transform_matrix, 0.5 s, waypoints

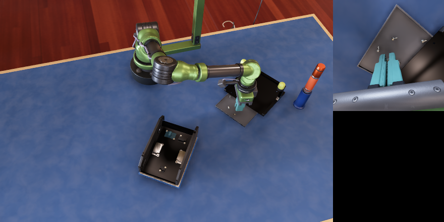R 308 294 35, 0 0 -100, -98 21 0, 6. Camera 962 -178 1086, -55 15 -82, 26 97 0
matrix: -0.206 -0.978 0.002 0.308 -0.978 0.206 -0.002 0.294 0.002 -0.002 -1.000 0.035; gripper: 0.006

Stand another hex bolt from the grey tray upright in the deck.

matrix: -0.724 -0.690 0.003 0.284 -0.690 0.724 -0.002 0.293 -0.001 -0.004 -1.000 0.027; gripper: 0.004
